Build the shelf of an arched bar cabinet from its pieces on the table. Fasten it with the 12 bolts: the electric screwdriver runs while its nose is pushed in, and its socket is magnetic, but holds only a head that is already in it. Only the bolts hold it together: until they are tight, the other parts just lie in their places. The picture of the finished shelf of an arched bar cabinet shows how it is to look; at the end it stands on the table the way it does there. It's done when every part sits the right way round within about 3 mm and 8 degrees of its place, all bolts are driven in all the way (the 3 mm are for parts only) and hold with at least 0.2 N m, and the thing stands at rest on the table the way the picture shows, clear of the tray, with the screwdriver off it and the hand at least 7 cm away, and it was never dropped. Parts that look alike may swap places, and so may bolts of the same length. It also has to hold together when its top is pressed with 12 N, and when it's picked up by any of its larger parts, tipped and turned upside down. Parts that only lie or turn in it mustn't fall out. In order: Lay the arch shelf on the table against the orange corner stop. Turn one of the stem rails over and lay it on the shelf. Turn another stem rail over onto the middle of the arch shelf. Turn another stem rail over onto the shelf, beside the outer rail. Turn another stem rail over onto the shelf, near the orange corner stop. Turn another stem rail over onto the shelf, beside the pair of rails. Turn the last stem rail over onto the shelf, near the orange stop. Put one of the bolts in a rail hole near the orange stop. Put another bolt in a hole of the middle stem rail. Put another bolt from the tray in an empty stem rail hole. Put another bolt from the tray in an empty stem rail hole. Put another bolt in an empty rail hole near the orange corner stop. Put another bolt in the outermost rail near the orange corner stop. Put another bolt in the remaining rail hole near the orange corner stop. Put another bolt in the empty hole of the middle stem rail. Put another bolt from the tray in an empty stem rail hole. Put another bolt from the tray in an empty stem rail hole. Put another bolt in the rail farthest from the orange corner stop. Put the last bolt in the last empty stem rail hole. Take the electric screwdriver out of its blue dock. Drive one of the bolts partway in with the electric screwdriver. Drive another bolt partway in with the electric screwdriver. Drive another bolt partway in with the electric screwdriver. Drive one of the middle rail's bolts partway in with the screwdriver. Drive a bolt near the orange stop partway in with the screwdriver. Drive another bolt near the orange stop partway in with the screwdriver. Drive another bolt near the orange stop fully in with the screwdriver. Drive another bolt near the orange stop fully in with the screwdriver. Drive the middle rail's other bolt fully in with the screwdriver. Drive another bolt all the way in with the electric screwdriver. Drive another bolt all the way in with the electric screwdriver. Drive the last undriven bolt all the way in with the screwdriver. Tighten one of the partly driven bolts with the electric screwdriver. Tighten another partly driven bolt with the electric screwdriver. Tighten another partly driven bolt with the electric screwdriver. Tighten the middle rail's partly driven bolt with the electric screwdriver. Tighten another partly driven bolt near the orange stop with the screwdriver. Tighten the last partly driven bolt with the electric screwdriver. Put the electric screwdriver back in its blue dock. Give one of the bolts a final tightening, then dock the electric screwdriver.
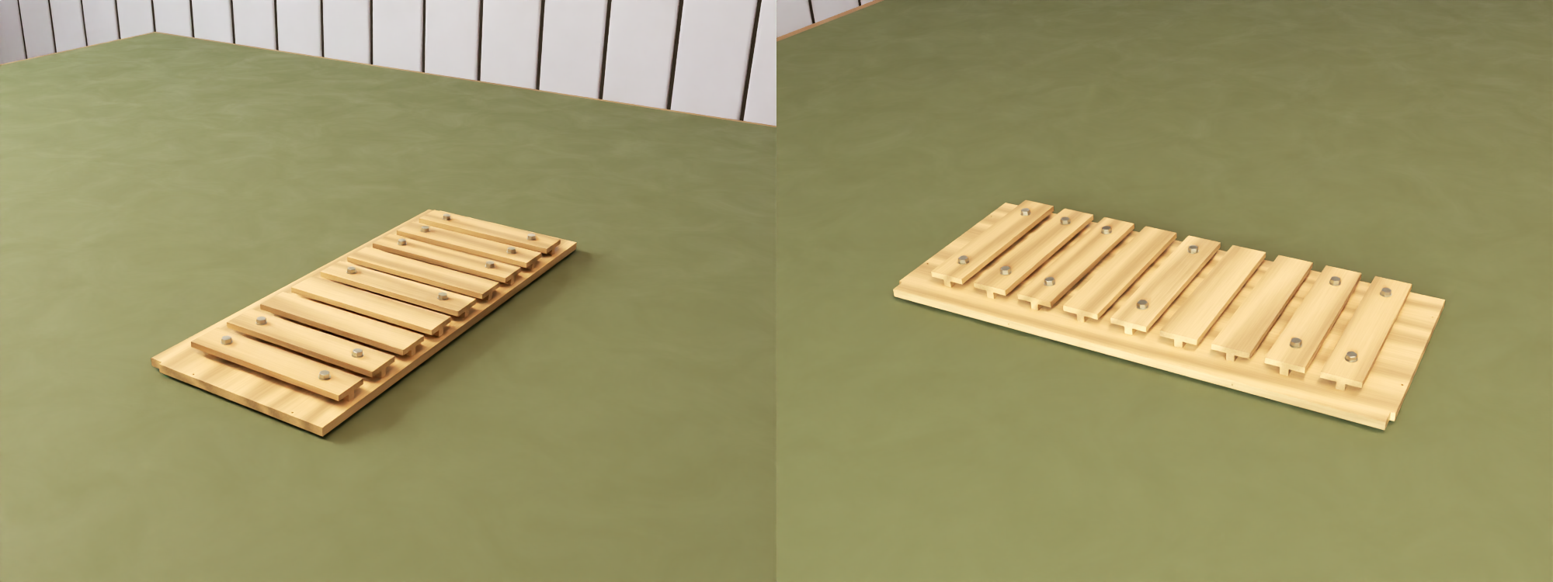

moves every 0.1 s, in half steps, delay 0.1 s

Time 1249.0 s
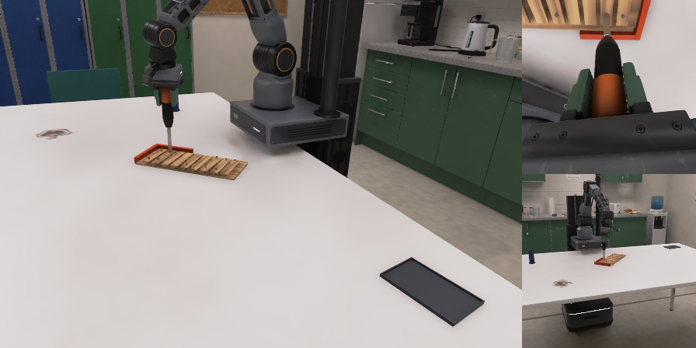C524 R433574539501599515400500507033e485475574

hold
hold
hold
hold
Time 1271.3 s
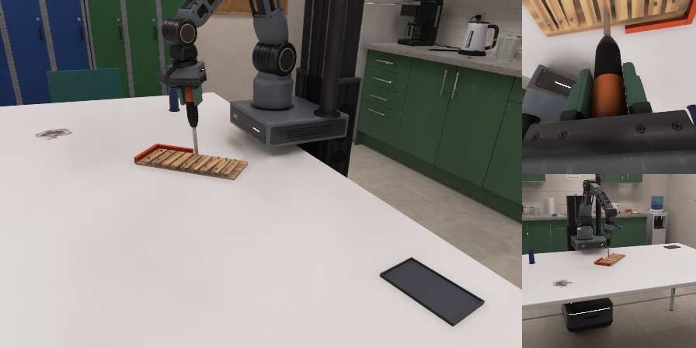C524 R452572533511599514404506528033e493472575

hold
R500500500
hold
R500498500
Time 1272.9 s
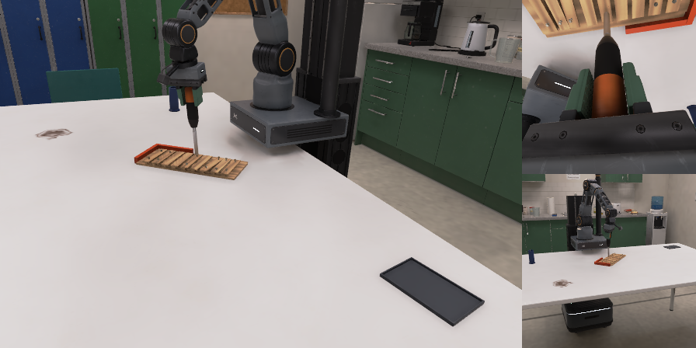C524 R452572533510599514404506527033e493472575

hold
hold
hold
R500496500
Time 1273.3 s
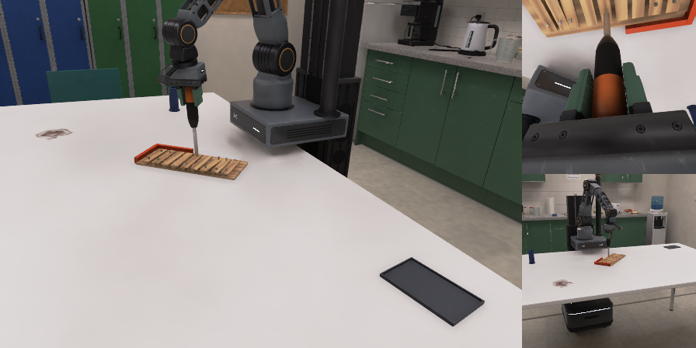C524 R452572533510599514404506527033e493472575

R500494500
R500494500
R500494500
R500494500
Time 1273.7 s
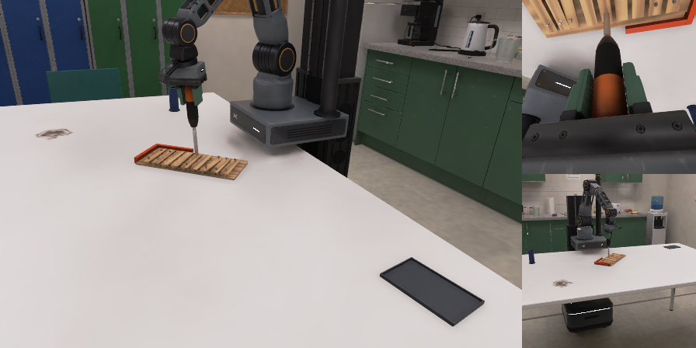C524 R452571533510599513404506527033e494472576

hold
R500498500
hold
R500500500
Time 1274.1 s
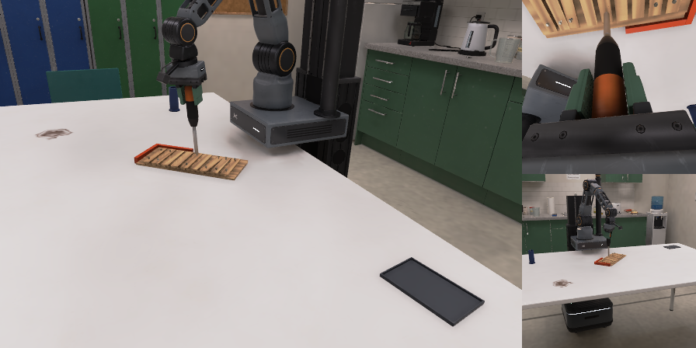C524 R452571533511599513404506528033e494472576

hold
R500500500
hold
R500500500
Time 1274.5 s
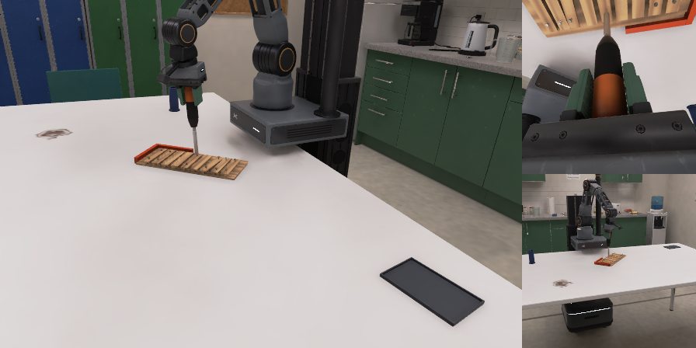C524 R452572533511599514404506527033e493472575

hold
hold
hold
hold
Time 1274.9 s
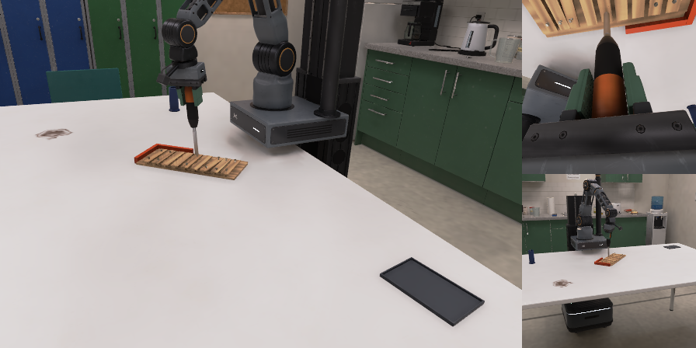C524 R452572533511598514404506527033e493472575

hold
hold
hold
hold
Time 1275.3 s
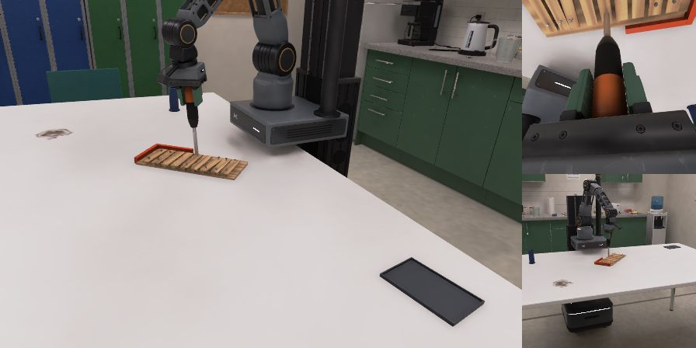C524 R452572533511598514404506527033e493472575

hold
R500498500
hold
hold
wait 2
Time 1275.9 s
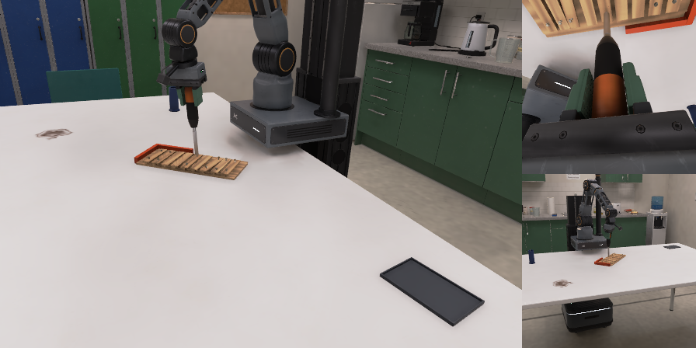C524 R452572533511598514404506527033e493472575

hold
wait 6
R504498499499500502500
R508498500499500504500
R510498499500500506500
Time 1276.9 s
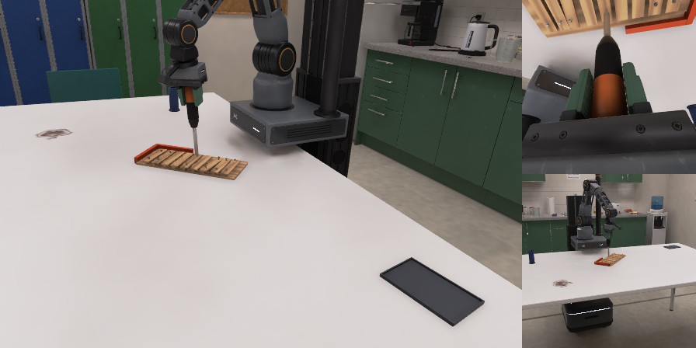C524 R453572533509599514404505527033e494471576

R510498497500502506500
R510498497499500504500
R508498500501500504500
R504498501501500502500
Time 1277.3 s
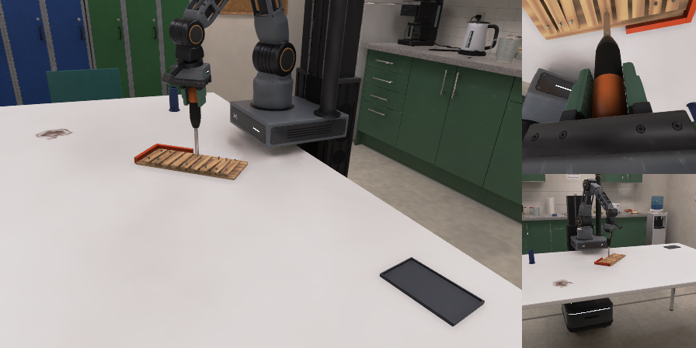C524 R455572533505599514404500528033e496471576

R502500499
R500500500
R500498500
hold
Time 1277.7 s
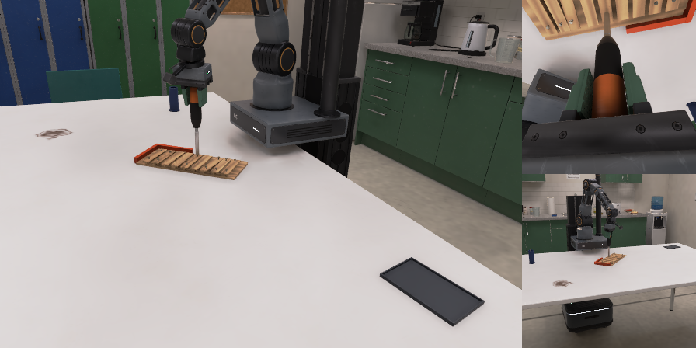C524 R455572533504599514404500528033e496471577

hold
hold
hold
hold
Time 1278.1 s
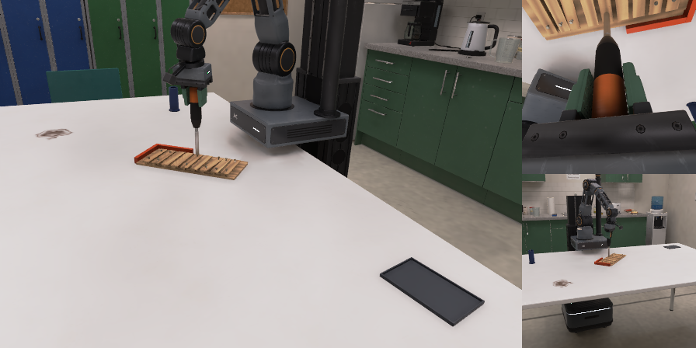C524 R455572533504599514404500528033e496471577

hold
hold
hold
hold
hold
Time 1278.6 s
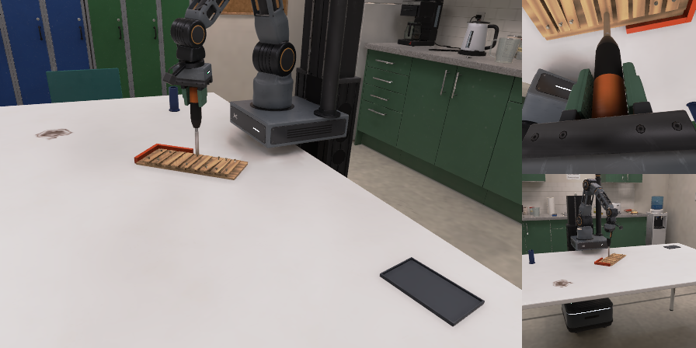C524 R455572533504599514404500528033e496471577

hold
hold
hold
hold
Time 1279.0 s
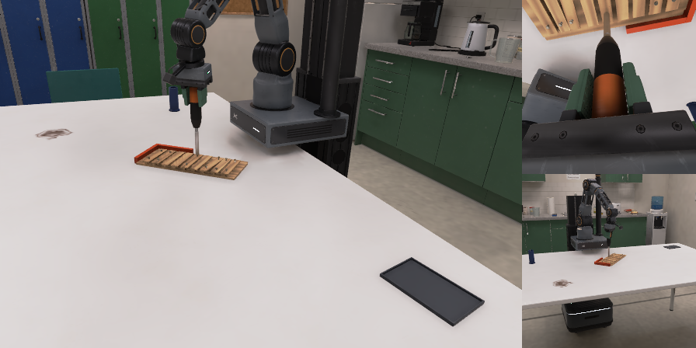C524 R455572533504599514404500528033e496471577

hold
hold
hold
hold
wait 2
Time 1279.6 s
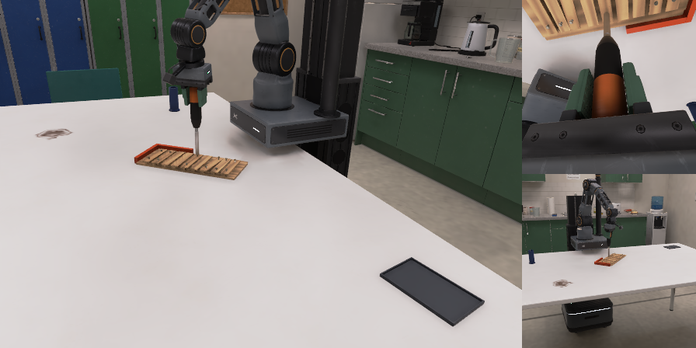C524 R455572533504599514404500528033e496471577

hold
R500500500
R500502500
R500504500
R500506500
R500506500
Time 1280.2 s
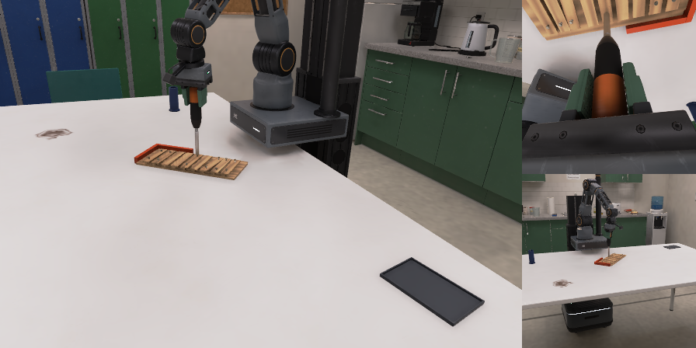C524 R455572533504599514404500528033e496471576

R500508500
hold
R501508502
hold
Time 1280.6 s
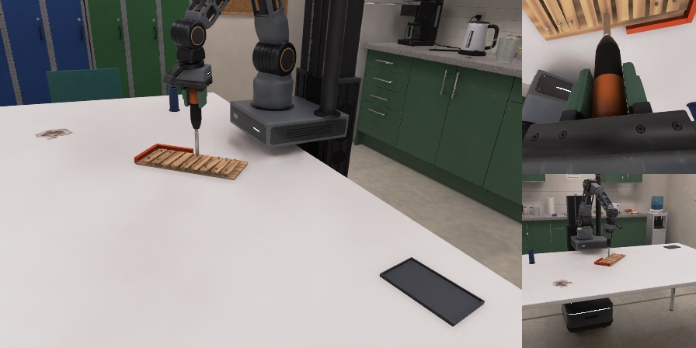C524 R455573533504599514404500528033e496471576

hold
R500506500
hold
hold
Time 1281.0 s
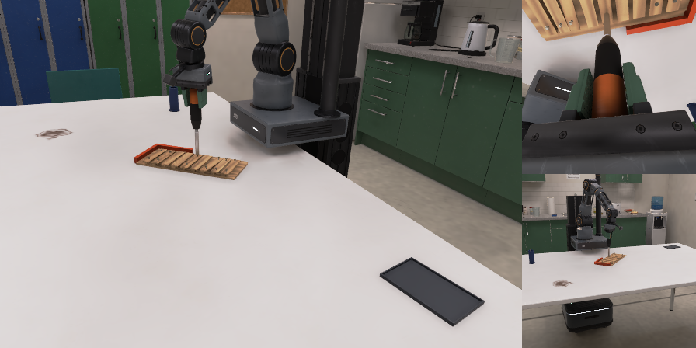C524 R455573533504599514404500528033e496471576

hold
hold
hold
hold
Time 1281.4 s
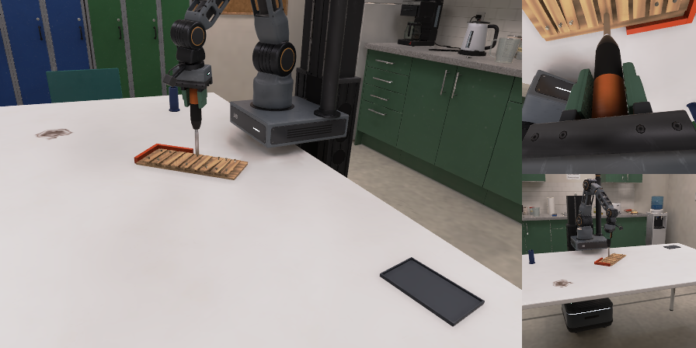C524 R455573533504599514404500528033e496471576

hold
hold
hold
hold
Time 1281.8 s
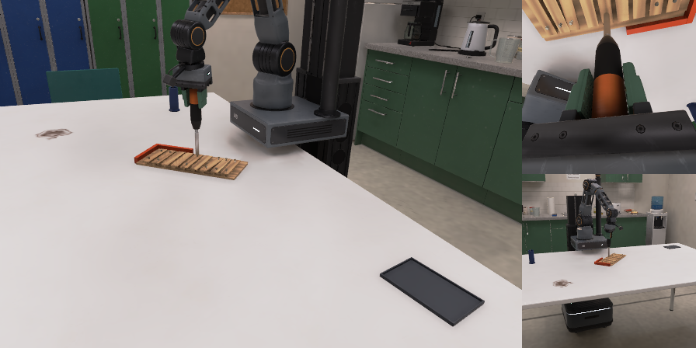C524 R455573533504599514404500528033e496471576

hold
hold
hold
hold
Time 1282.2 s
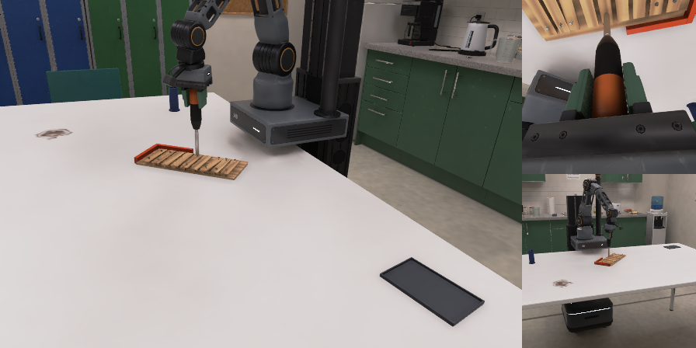C524 R455573533504599514404500528033e496471576

hold
hold
hold
hold
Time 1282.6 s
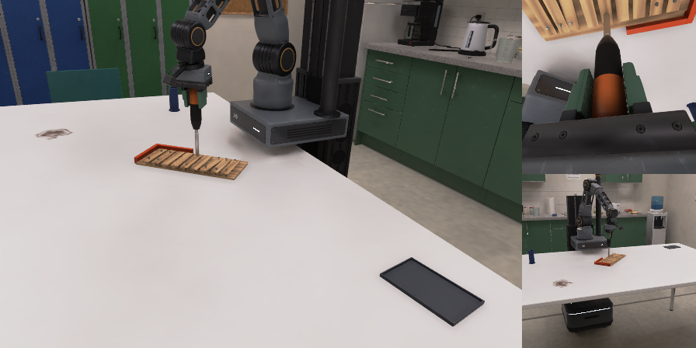C524 R455573533504599514404500528033e496471576

hold
hold
hold
hold
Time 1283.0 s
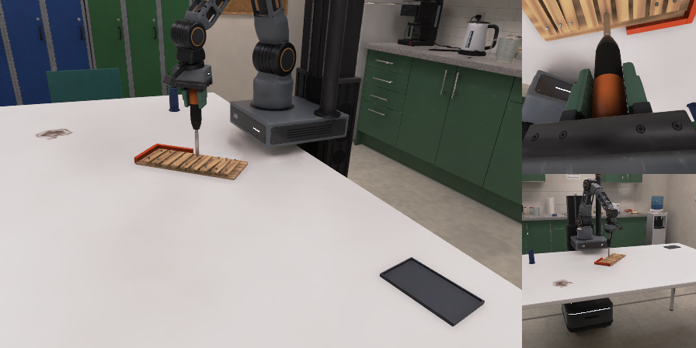C524 R455573533504599514404500528033e496471576

hold
hold
hold
hold
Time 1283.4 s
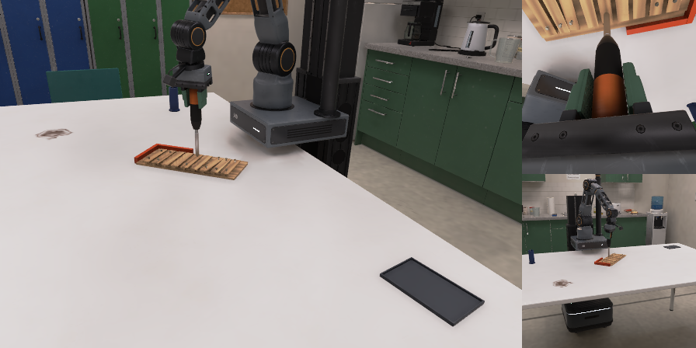C524 R455573533504599514404500528033e496471576

hold
hold
hold
hold
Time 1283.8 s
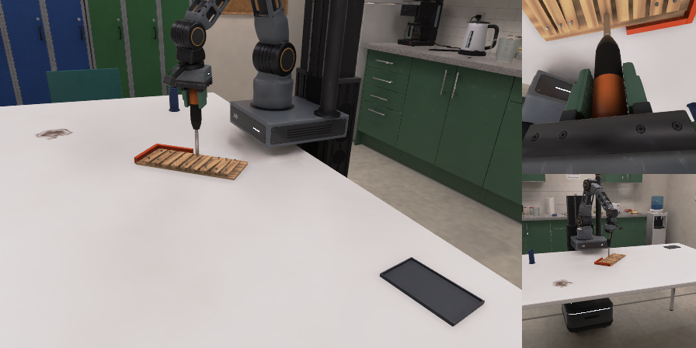C524 R455573533504599514404500528033e496471576

hold
hold
hold
hold
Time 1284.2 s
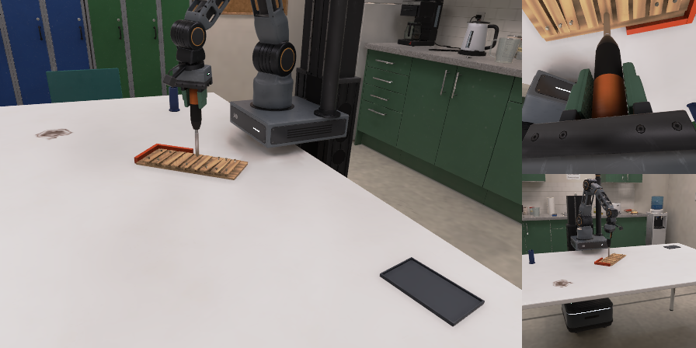C524 R455573533504599514404500528033e496471576

hold
hold
hold
hold
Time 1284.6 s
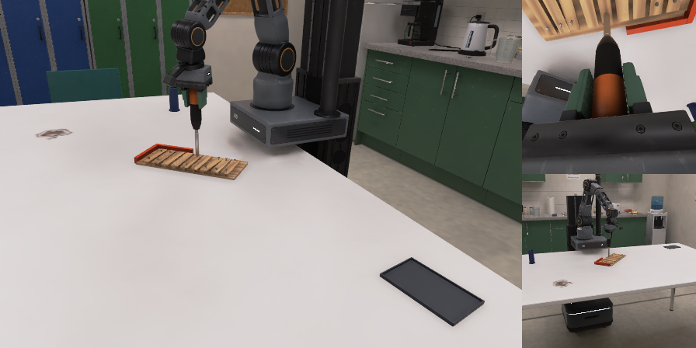C524 R455573533504599514404500528033e496471576

hold
hold
hold
R500506500
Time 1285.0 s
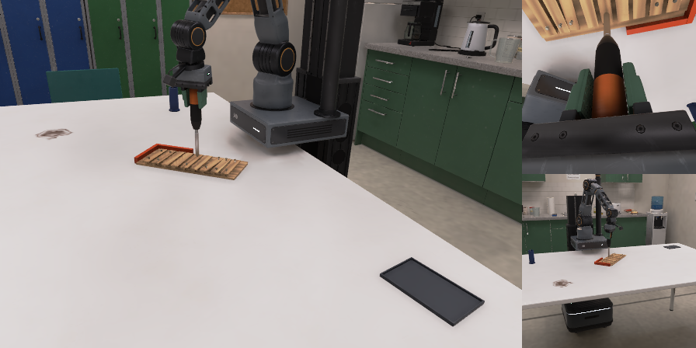C524 R455573533504599514404500528033e496471576

hold
R500506500
R501506502
R501508502
